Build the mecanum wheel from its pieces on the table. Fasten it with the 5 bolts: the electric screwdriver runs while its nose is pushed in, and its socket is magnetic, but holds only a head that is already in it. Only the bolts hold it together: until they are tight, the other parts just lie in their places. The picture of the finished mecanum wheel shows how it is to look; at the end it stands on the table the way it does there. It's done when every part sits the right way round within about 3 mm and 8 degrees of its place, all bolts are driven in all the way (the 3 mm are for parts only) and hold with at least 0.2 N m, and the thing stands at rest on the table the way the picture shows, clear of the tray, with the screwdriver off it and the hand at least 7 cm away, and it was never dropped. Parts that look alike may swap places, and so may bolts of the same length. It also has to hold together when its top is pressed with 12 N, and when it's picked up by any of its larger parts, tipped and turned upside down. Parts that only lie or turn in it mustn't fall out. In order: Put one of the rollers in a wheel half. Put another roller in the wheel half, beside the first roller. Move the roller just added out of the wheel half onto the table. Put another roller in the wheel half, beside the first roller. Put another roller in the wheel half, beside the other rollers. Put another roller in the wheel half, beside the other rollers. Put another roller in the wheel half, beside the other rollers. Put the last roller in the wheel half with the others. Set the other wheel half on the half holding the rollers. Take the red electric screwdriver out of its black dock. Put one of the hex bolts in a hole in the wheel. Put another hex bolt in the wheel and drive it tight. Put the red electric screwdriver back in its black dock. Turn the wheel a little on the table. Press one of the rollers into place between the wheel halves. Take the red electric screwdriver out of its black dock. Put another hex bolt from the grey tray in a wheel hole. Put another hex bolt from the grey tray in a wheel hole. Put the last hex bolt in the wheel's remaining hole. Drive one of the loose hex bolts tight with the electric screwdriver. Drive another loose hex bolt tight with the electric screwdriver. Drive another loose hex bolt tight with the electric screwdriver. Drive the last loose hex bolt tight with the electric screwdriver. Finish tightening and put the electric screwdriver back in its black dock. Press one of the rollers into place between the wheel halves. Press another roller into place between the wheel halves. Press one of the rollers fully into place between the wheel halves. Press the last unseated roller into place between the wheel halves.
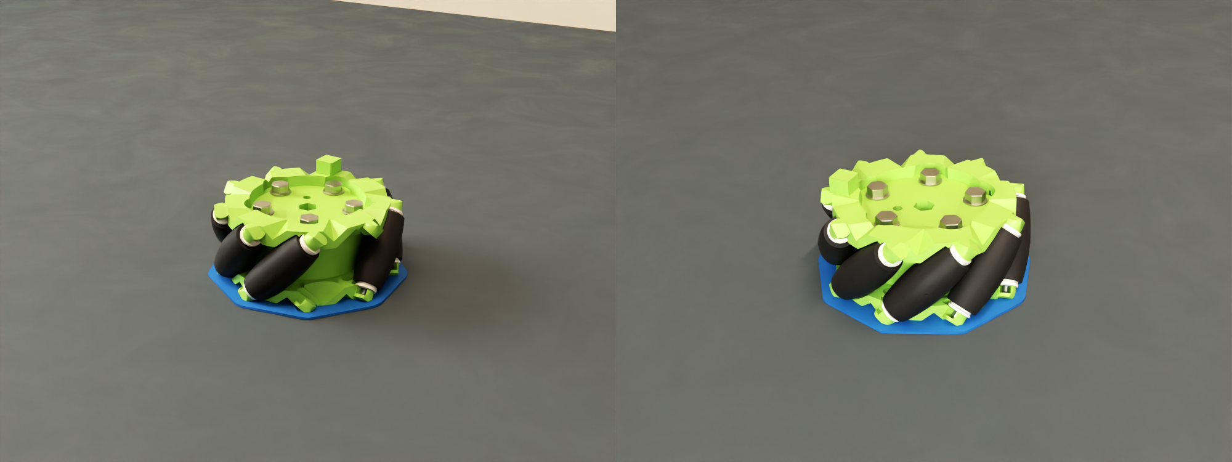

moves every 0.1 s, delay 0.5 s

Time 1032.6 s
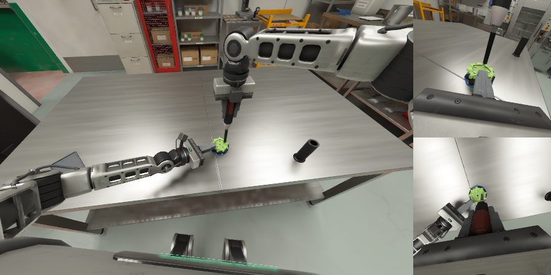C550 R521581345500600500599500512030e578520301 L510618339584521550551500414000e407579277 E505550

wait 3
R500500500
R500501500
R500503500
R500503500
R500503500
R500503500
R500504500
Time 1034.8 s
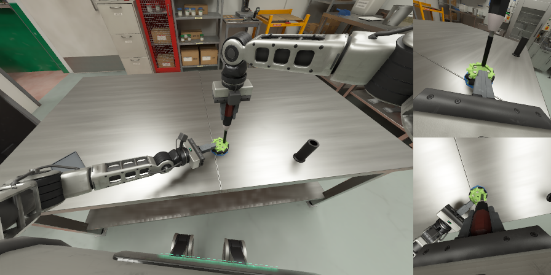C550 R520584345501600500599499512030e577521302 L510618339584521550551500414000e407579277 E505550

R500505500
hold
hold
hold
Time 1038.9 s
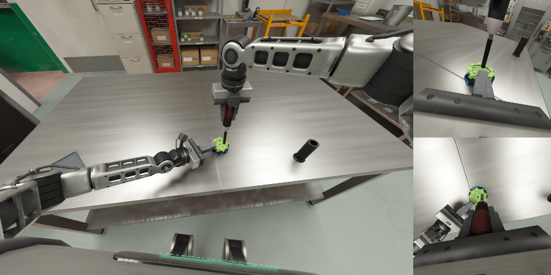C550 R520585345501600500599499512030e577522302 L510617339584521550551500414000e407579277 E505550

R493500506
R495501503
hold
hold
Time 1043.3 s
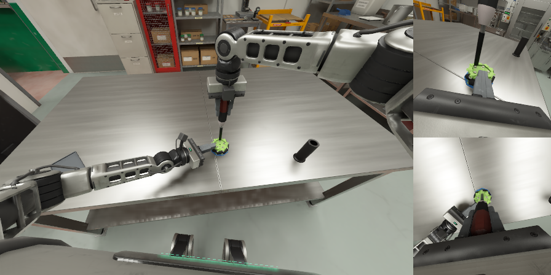C550 R516582348500600500599500512030e571521303 L510618339584521550551500414000e407579277 E505550

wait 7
R500500500
R500501500
R500502500
R500503499
R500504499
R500503499
R500502500
R500501500
R500501500
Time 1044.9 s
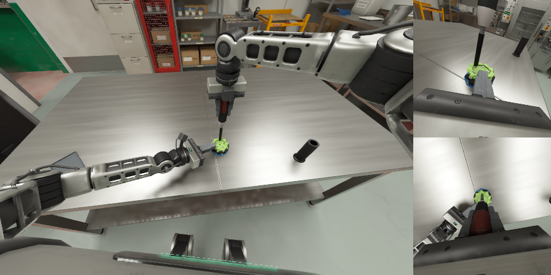C550 R516583348500600500599500512030e571522303 L510618339584521550551500414000e407579277 E505550

hold
R500502500
hold
hold
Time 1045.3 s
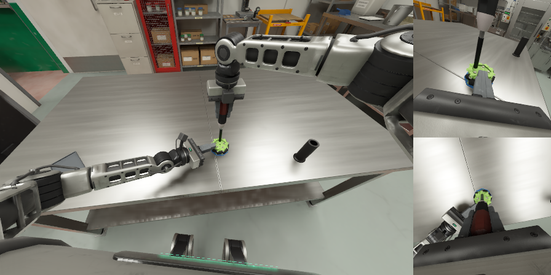C550 R516585348500600500599500512030e571523303 L510618339584521550551500414000e407579277 E505550

R500503500
hold
R500503500
R500504500
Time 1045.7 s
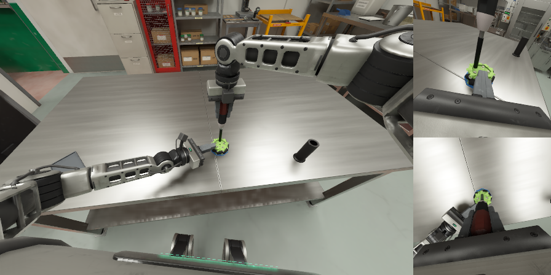C550 R516585348500600500599500512030e571523303 L510618339584521550551500414000e407579277 E505550

hold
R501504500
R501505500
hold
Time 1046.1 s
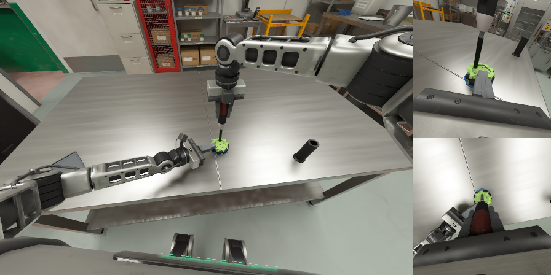C550 R516585348500600500599500512030e571523303 L510618339584521550551500414000e407579277 E505550

hold
hold
hold
hold
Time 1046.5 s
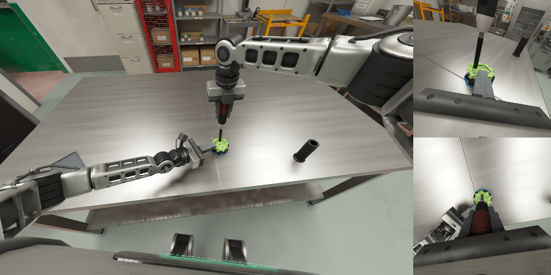C550 R516585348500600500599500512030e571523303 L510617339584521550551500414000e407579277 E505550

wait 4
R500502500
R500500500
R500496500
R501491499
R502489494e505491498
R504489488
R505495484
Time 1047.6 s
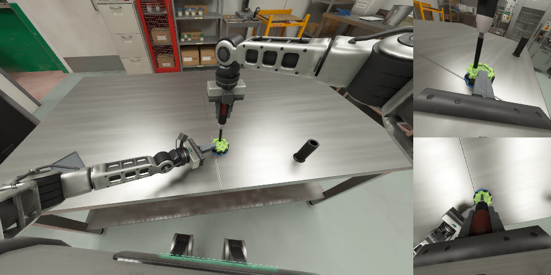C550 R516585348500600500599500512030e571523303 L510617339584521550551500414000e407579277 E505550

R506498483
R504500485
R503501491
R501501496
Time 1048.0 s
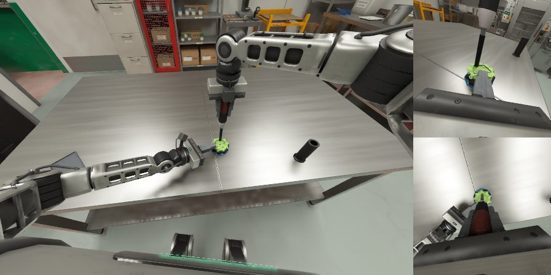C550 R516582347500600500599500512030e572521302 L510617339584521550551500414000e406579277 E505550

hold
hold
hold
hold
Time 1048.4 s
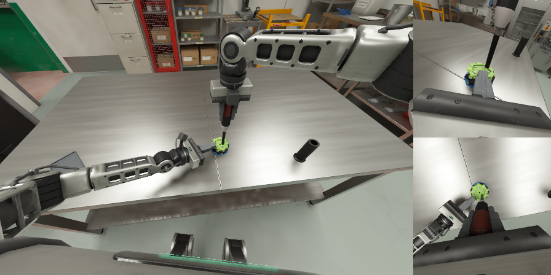C550 R518581340500600500599500512030e579519301 L510617339584521550551500414000e406579277 E505550

hold
hold
hold
hold
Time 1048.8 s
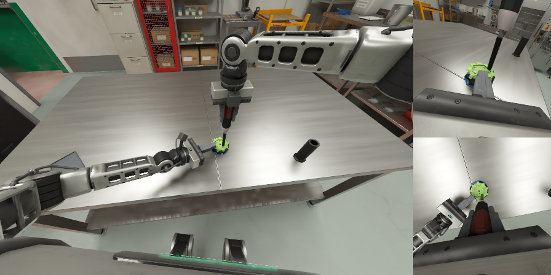C550 R519582340500600500599500512030e579519301 L510617339584521550551500414000e406579277 E505550

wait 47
R500501499
R499503499
R499504499
R499504500
R500504500
R500503500
R500504499
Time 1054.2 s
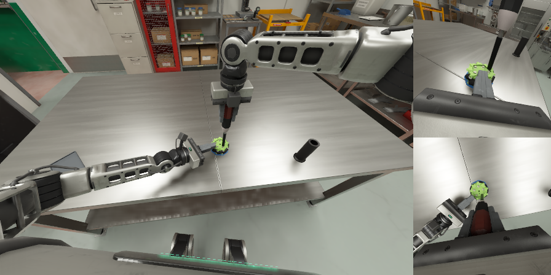C550 R518582339500600500599500512030e579520301 L510617339584521550551500414000e406579277 E505550

hold
R500504500
R500504500
hold
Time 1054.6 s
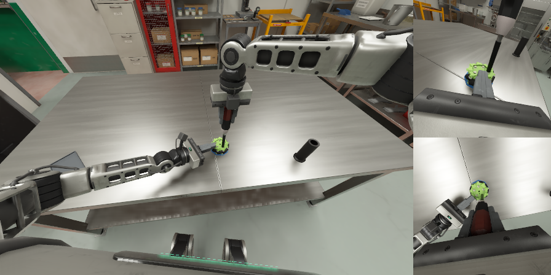C550 R518584339501600500599500512030e579521301 L510617339584521550551500414000e406579277 E505550

hold
R500503500
hold
hold
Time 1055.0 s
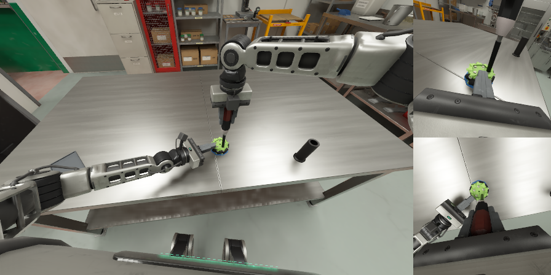C550 R518584339501600500599499512030e579521301 L510617339584521550551500414000e406579277 E505550

R500504500
hold
R500504500
R500504500
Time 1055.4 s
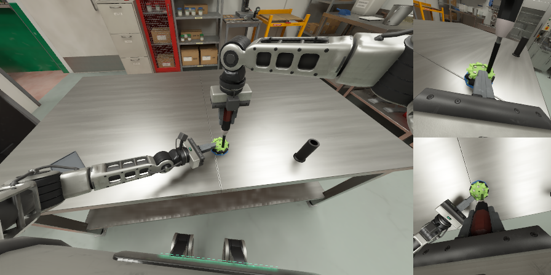C550 R518584339501600500599499512030e579521301 L510617339584521550551500414000e406579277 E505550

R500505499
hold
hold
hold
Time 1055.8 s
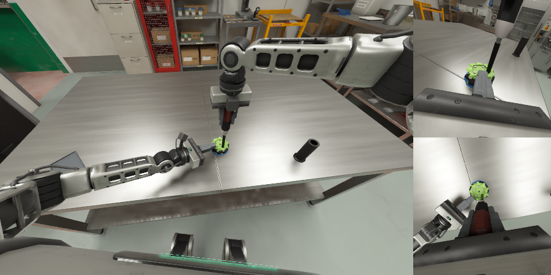C550 R518585340501600500599499512030e579521301 L510617339584521550551500414000e406579277 E505550

hold
hold
hold
hold
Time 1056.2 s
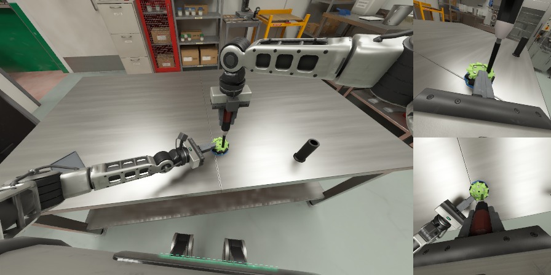C550 R518585339501600500599499512030e579521301 L510617339584521550551500414000e406579277 E505550

hold
R500504500
R500502500
R500500500
R500496500
R500491500e500493499
R500484499
R499476499
R500476499 L500498500
R501478500 L500495500
R501482500 L500490499e498496499
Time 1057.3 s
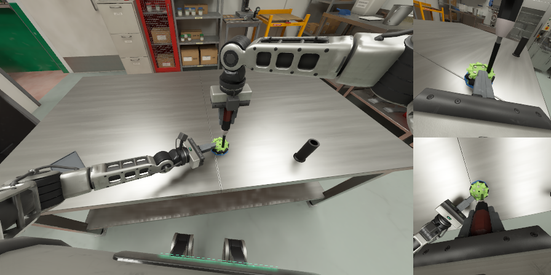C550 R518584339501600500599499512030e579521301 L510617339584521550551500414000e406579277 E505550

R500488500 L500488499
R500495500 L500486500
L500488499
L500490500
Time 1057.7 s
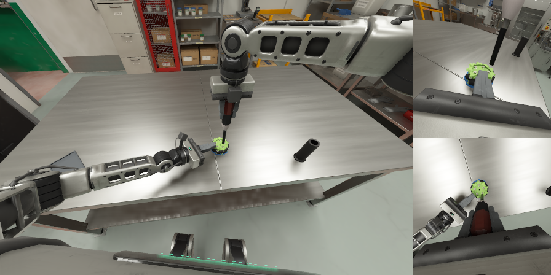C550 R518575339500600500599500512030e579516300 L510616339584521550551500414000e406579276 E505550

L500494500
hold
hold
hold
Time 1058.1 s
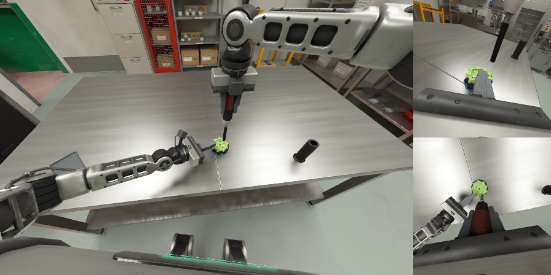C550 R518572339500600500599500512030e579515300 L510612339584521550551500414000e405580274 E505550

hold
hold
hold
hold
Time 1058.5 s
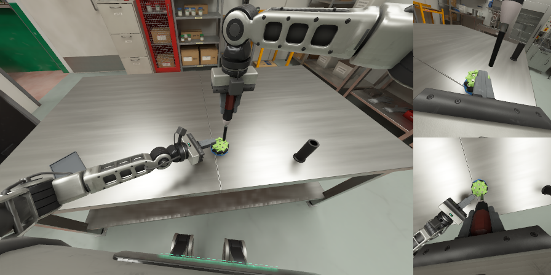C550 R518572339500600500599500512030e579515300 L510610339584521550551500414000e405580273 E505550

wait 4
R500498500
R500497500
R500494500
R499490500
R499484500
R501477500
R506474499
R515476499
R525481500e518490491
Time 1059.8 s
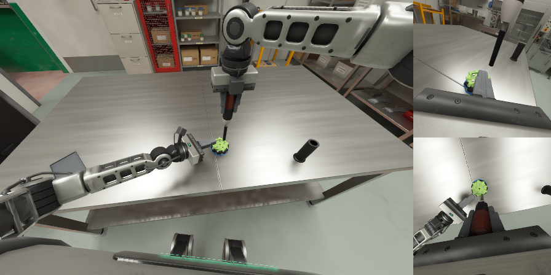C550 R518571339500600500599500512030e579514300 L510610339584521550551500414000e405580273 E505550

R536490499
R544496498
R550500497
R552500497e535503479
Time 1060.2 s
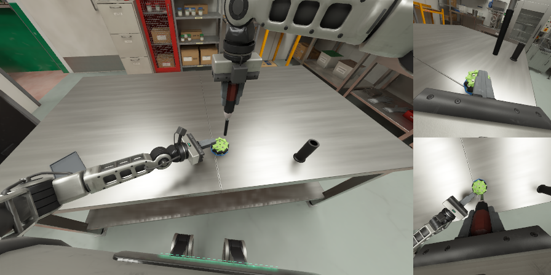C550 R519562339500600500599500512030e579511299 L510610339584521550551500414000e405580273 E505550

R552501498
R551501499
R550501499
R550500498e524503478
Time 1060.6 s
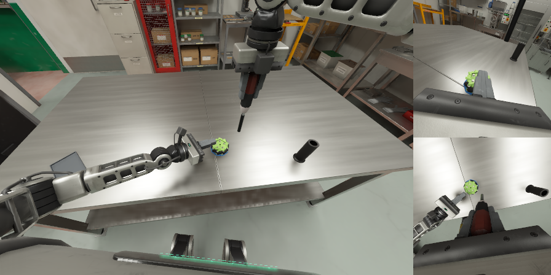C550 R534558339500600500599500512030e590509294 L510610339584521550551500414000e405580273 E505550

R550499498
R551499497
R551501497
R548501497
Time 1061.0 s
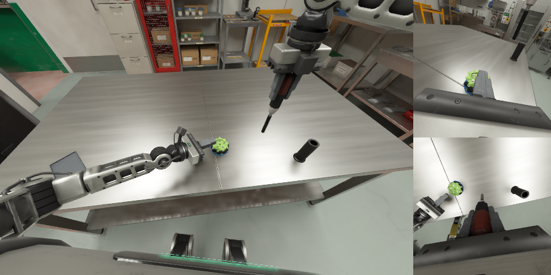C550 R559558338500600500599500512030e607512283 L510610339584521550551500414000e405580273 E505550

R544500499e511502484
R538499500
R527499500
R516500500
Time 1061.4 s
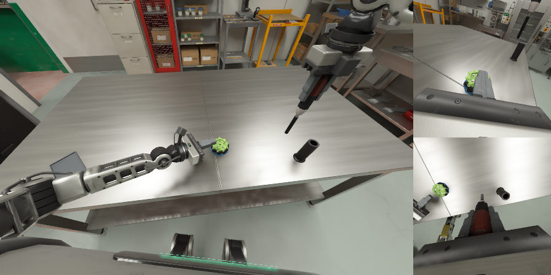C550 R578559337500600500599500512030e614514276 L510610339584521550551500414000e405580273 E505550

hold
R501499500
hold
hold
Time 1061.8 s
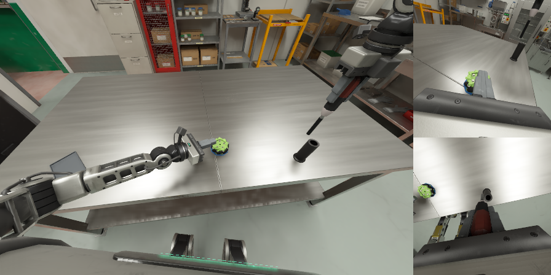C550 R597559337500600500599500512030e619515269 L510610339584521550551500414000e405580273 E505550

hold
hold
hold
R500499500
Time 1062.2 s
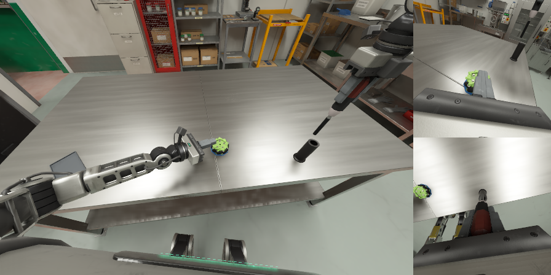C550 R601559337500600500599500512030e620516268 L510610339584521550551500414000e405580273 E505550

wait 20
R500499498
R500500494
R500504490
R500509489
R500516490
R500522492
R500526495
R500529498
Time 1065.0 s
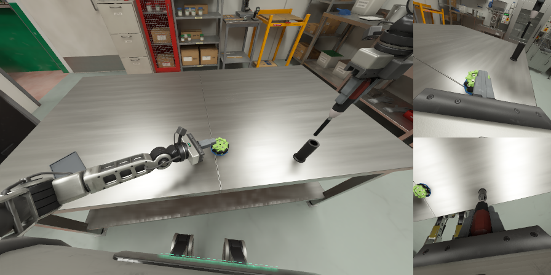C550 R601560335500600500599500512030e621516267 L510610339584521550551500414000e405580273 E505550

R500530499e501506499
R500530499
R500527500
R500525500
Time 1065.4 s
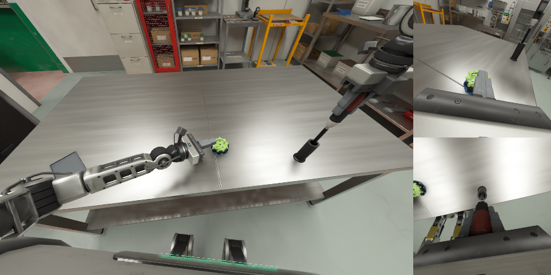C550 R601568331500600500599500512030e623519263 L510610339584521550551500414000e405580273 E505550

R500521500
R500515500 L500500500
R500509500
R500504500
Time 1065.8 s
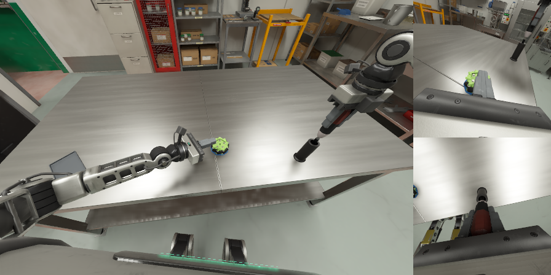C550 R601580331500600500599500512030e624522263 L510609339584521550551500414000e405581272 E505550

hold
hold
hold
hold
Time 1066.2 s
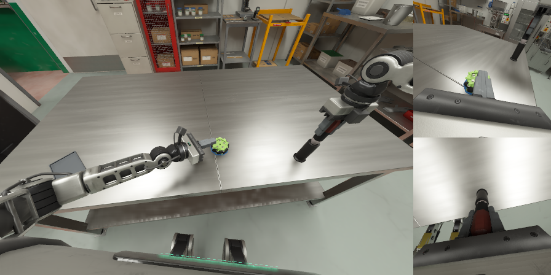C550 R601589331500600500599500512030e624525263 L510609339584521550551500414000e405581272 E505550

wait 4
R500501501500500500520
hold
R499500500
hold
hold
hold
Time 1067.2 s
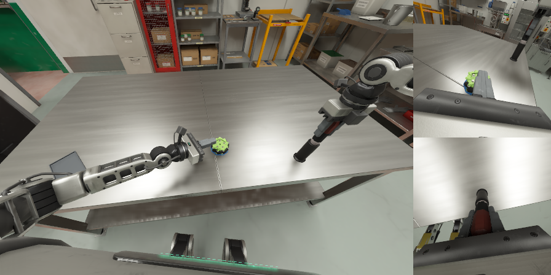C550 R601590331500600499599500512030e624525263 L510609339584521550551500414000e405581272 E505550

hold
hold
hold
hold
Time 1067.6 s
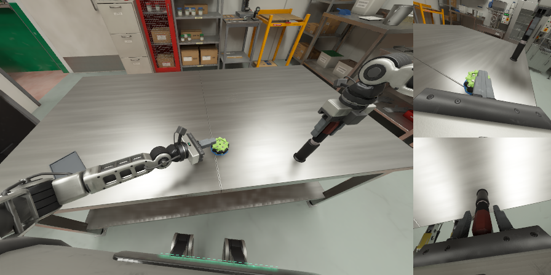C550 R601590331500600499599500512050e624525264 L510609339584521550551500414000e405581272 E505550

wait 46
R500496500 L501498500499501501500e500495504
R500491500 L503496500498502503514
R500483501 L507495501496505508513e504495509
R500476501 L511498501493508515522
R501468501 L516501502491512522500e515486533
R501465500 L519507500489515528535
R500466499 L519509500489516532500
R499471499 L517509499490517534519
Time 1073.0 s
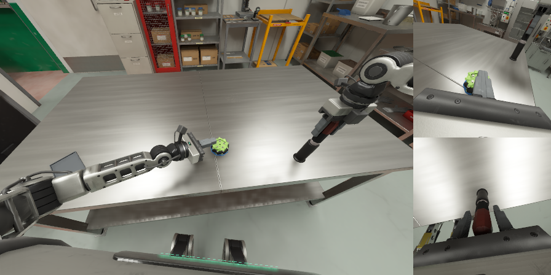C550 R601589331500600499599500512050e624525263 L510609339584523548550500413009e405580273 E505550

R499479500 L516508500493517535500
R499486501 L515507500495517535519
R500493500 L515507501497517535500
R500498500 L513506502499516534510
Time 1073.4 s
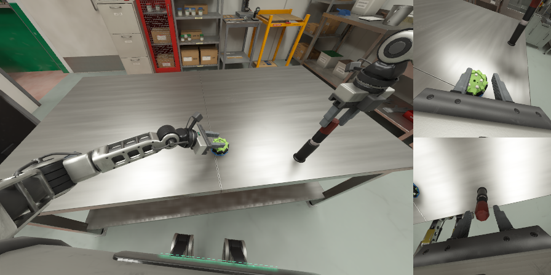C550 R601576331500600500599500512050e624522263 L517609340579553530534501406049e412575286 E505550

L511507502501514529500
L508508502502511522500
L505508502502507514500
L502506501501503507500
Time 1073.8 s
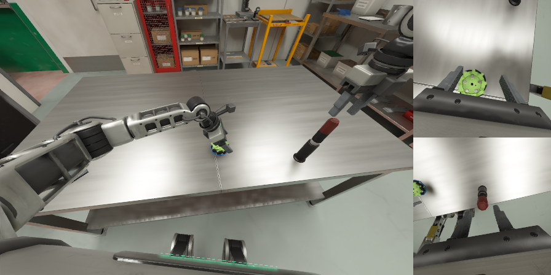C550 R601566331500600500599500512050e623519263 L525613340542591503506501400087e442560306 E505550

L501504501
L500502500500500501505
hold
L500500500500500500497
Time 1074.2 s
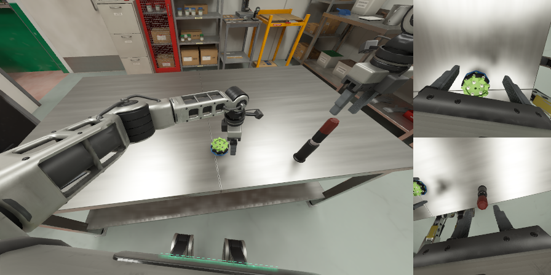C550 R601565331500600500599500512050e623519263 L529616340507600499487500401097e462553308 E505550

hold
hold
hold
hold
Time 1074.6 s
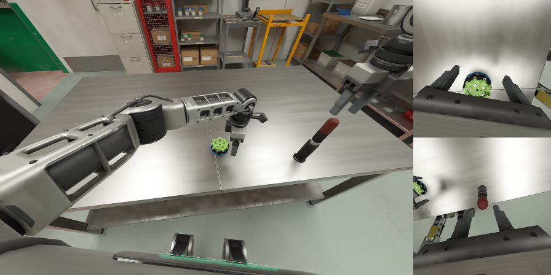C550 R601566331500600499599500512050e623519263 L530618341500600500485500401102e467552307 E505550

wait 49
L499497500500502500500
L498495499500505500500
L496493497500511500500
L494493495500518500500
L491495493500526500500
